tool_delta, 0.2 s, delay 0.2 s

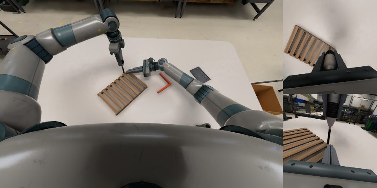R -91 661 499, -93 35 5, 5 1 100, 2. L -140 540 491, 0 100 0, 6 0 100, 36. Base. Camera 707, 0 91 42, 100 0 0

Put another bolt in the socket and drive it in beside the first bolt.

R509499502500500500502 L506499420500501500464 B500500500
